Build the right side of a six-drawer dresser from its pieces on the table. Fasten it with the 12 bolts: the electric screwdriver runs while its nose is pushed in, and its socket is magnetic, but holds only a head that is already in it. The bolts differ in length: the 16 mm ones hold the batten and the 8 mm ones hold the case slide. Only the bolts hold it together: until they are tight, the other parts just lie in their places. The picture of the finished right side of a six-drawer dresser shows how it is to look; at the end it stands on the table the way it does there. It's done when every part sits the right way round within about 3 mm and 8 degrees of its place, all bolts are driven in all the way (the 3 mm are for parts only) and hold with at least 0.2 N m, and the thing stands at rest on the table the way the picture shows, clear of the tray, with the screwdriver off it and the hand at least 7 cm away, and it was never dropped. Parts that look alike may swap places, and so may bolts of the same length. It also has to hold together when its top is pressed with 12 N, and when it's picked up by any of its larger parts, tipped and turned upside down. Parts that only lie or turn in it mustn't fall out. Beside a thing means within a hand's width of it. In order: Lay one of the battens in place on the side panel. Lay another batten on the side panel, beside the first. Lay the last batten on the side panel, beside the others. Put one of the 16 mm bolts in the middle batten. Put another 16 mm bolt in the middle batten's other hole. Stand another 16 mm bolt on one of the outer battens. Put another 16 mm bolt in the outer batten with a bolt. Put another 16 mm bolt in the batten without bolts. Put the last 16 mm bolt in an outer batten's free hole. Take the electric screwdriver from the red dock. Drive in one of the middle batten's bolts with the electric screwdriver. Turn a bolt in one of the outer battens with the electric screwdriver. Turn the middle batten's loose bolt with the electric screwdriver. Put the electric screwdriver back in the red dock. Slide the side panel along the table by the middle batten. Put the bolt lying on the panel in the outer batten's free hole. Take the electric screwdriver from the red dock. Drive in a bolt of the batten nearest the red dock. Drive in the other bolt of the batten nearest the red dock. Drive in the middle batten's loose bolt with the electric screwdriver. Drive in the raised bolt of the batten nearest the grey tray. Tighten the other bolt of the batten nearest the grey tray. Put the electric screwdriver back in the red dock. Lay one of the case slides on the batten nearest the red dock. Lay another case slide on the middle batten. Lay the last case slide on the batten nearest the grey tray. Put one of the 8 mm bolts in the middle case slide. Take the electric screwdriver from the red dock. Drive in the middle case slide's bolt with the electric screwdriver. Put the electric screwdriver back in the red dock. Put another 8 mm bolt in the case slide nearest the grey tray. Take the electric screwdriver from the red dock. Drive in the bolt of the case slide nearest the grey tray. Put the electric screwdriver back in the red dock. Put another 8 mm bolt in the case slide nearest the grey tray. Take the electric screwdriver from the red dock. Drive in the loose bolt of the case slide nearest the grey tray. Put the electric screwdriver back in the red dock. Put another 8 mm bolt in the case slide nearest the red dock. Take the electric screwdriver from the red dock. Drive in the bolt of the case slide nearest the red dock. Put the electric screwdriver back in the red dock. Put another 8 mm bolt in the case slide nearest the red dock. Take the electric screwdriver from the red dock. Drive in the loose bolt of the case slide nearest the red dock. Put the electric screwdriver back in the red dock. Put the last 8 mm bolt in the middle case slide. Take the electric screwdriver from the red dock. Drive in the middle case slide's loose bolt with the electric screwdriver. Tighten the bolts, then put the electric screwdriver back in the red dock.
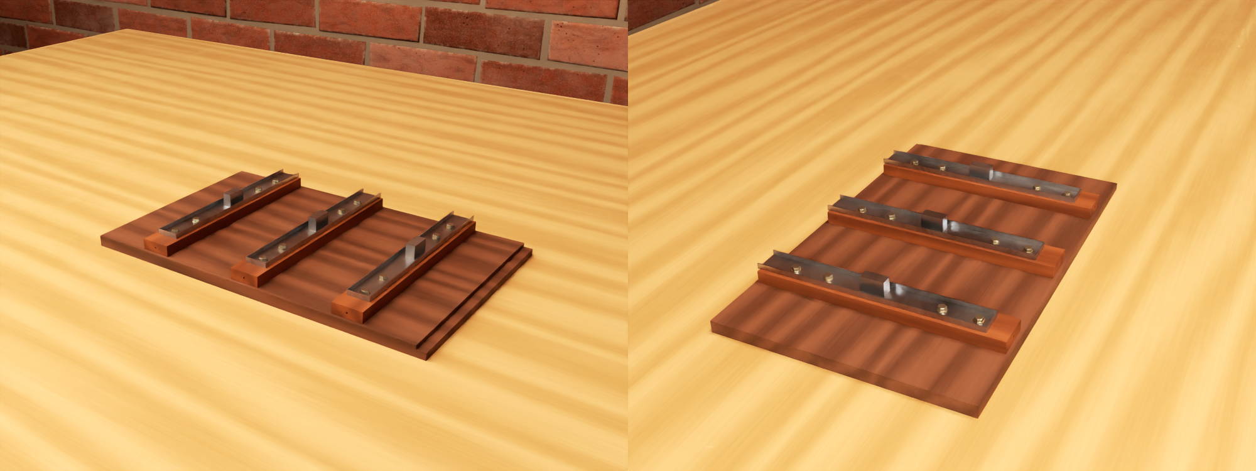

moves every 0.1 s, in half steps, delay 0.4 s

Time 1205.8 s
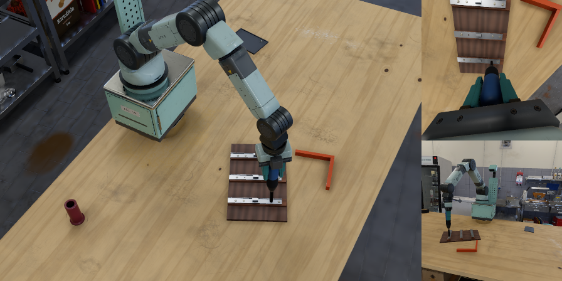C550 R527824486500600500599500517035e481714530

hold
R496508506
hold
hold
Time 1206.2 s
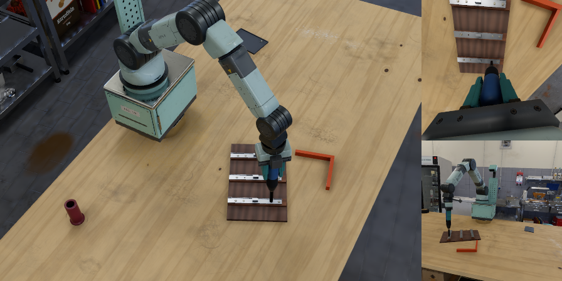C550 R527824487500600499599500517035e481713530

R499510503
R498508501
R498508501
R499508498
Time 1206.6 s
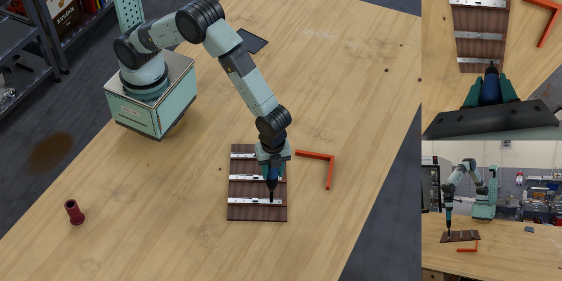C550 R527824487501600498599500517035e481713531

hold
hold
hold
hold
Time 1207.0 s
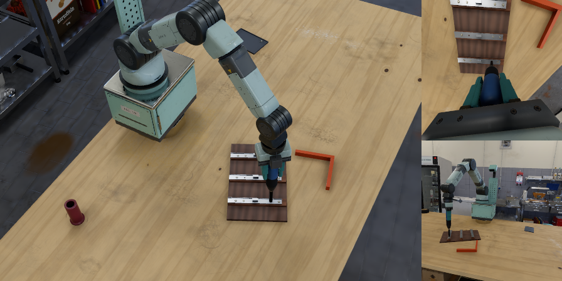C550 R527824487500600500599500517035e481713531

Re514506511
hold
hold
hold
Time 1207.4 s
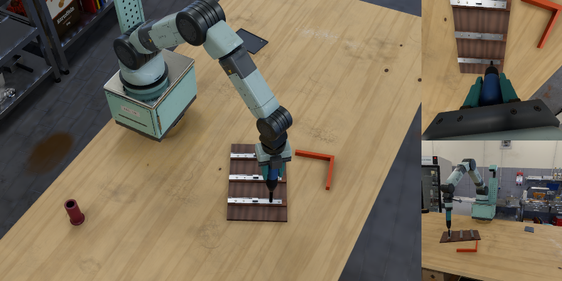C550 R527824487500600500599500517035e481714530

R500508500
hold
hold
hold
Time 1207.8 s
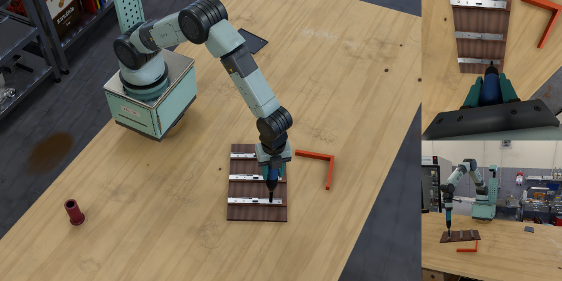C550 R527824487500600500599500517035e483714532

R500508500
hold
R498508501
hold
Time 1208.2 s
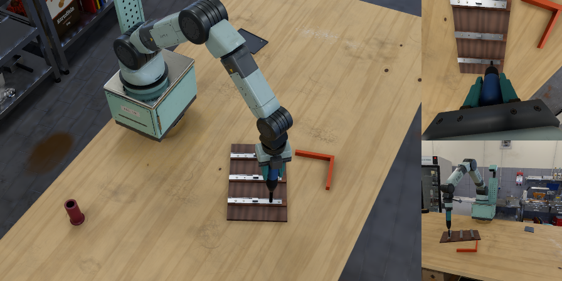C550 R527825487500600500599500517035e483714532

hold
R500508500
hold
hold
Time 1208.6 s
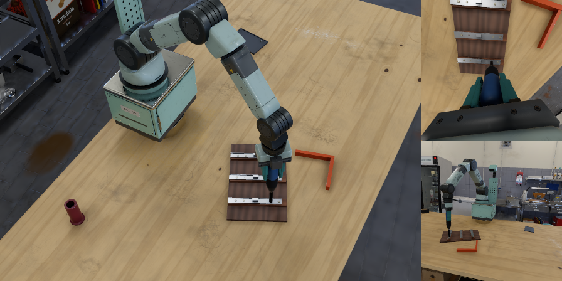C550 R527825487500600500599500517035e483714532

hold
R500508500
hold
hold
